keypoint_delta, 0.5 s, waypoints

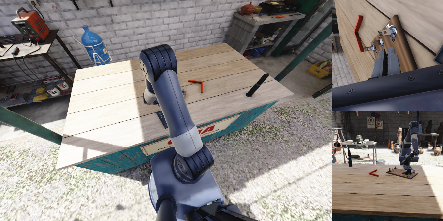R 51 636 536, 68 59 44, -24 74 -63, 5. Base. Camera 1469, 0 82 57, 100 0 0

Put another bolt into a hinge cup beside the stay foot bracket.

R520482548499533455484524477 B500500500
